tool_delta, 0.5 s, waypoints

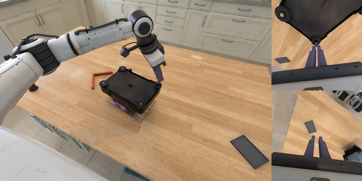R 402 274 104, 2 97 25, -100 0 8, 16. L 107 387 440, 36 93 12, -32 0 95, 7. Base. Head 25 47. Camera 562, 0 73 68, 100 0 0

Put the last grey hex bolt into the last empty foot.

L508501503501481500493 B500500500
